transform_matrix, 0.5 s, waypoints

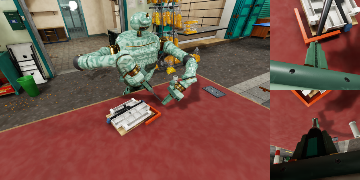R 560 -159 224, 14 56 -82, -98 18 -4, 33. L 588 -52 86, -17 -64 -75, -97 26 0, 2. Base. Camera 1079 -452 598, -77 32 -55, 41 91 -5
right matrix: -0.125 -0.982 0.141 0.560 -0.809 0.183 0.558 -0.159 -0.574 -0.044 -0.818 0.224; gripper: 0.033
left matrix: -0.195 -0.966 -0.168 0.588 -0.721 0.257 -0.643 -0.052 0.665 -0.005 -0.747 0.086; gripper: 0.002
base: 0.000 0.000 0.000

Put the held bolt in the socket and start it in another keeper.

right matrix: -0.125 -0.982 0.141 0.563 -0.811 0.183 0.555 -0.148 -0.571 -0.045 -0.820 0.211; gripper: 0.000
left matrix: -0.196 -0.966 -0.167 0.587 -0.721 0.258 -0.643 -0.052 0.665 -0.005 -0.747 0.087; gripper: 0.000
